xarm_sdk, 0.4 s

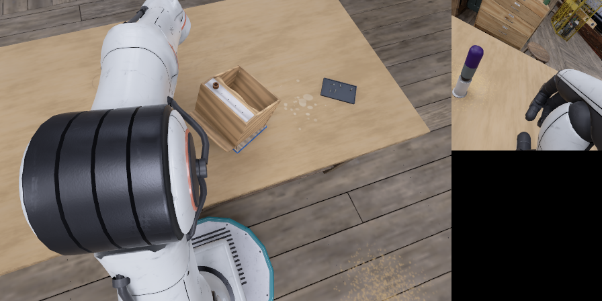R 651 26 239, 1 3 -100, 33 94 4, 11, tips 25 43 155, 25 89 156, 9 62 106, -14 57 93, -30 56 85. Base. Camera 196 -93 838, 32 -13 -94, -32 -95 3
arm.set_servo_cartesian([651.3, 26.3, 238.9, 177.9, 0.1, 160.6])
arm.set_gripper_position(68)
arm.move_thumb(24.7, 43.3, 154.8)
arm.move_index(25.3, 89.1, 156.1)
arm.move_middle(9.0, 61.8, 105.5)
arm.move_ring(-14.2, 56.8, 93.4)
arm.move_little(-30.4, 55.7, 84.6)
base.move(0.0, 0.0, 0.0)

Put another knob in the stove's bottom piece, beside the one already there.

arm.set_servo_cartesian([640.5, 27.3, 243.5, 177.2, 2.2, 165.4])
arm.set_gripper_position(80)
arm.move_thumb(24.7, 42.3, 154.8)
arm.move_index(24.3, 91.1, 157.1)
arm.move_middle(9.0, 62.0, 105.0)
arm.move_ring(-14.2, 56.8, 93.6)
arm.move_little(-29.6, 55.8, 84.1)
base.move(0.0, -0.1, 0.0)
